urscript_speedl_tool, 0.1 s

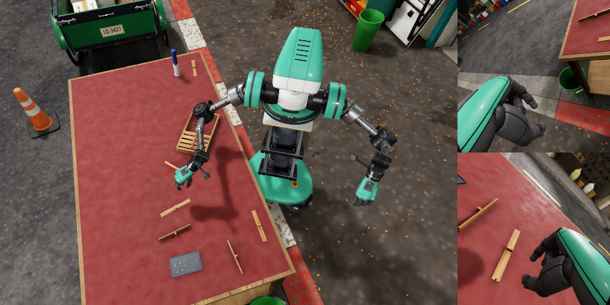R -257 1464 786, -9 99 -6, -88 -11 -46, 15, tips 15 26 125, 15 67 126, 6 44 74, -10 40 66, -21 39 59. L 543 1317 635, -1 100 0, 48 0 88, 14, tips 15 -26 124, 15 -67 126, 6 -43 75, -10 -40 66, -21 -39 59. Base. Camera 1579, -1 83 56, 100 2 0

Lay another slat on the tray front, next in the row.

speedl(in_tool([0.000, 0.000, 0.000, 0.00, 0.00, 0.00]), a=5) # right
rq_move(216) # right
set_thumb([0.000, 0.000, 0.000]) # right
set_index([0.000, 0.000, 0.000]) # right
set_middle([0.000, 0.000, 0.000]) # right
set_ring([0.000, 0.000, 0.000]) # right
set_little([0.000, 0.000, 0.000]) # right
speedl(in_tool([0.000, 0.000, 0.000, 0.00, 0.00, 0.00]), a=5) # left
rq_move(217) # left
set_thumb([0.000, 0.000, 0.000]) # left
set_index([0.000, 0.000, 0.000]) # left
set_middle([0.000, 0.000, 0.000]) # left
set_ring([0.000, 0.000, 0.000]) # left
set_little([0.000, 0.000, 0.000]) # left
set_base([0.001, -0.009, 0.04])
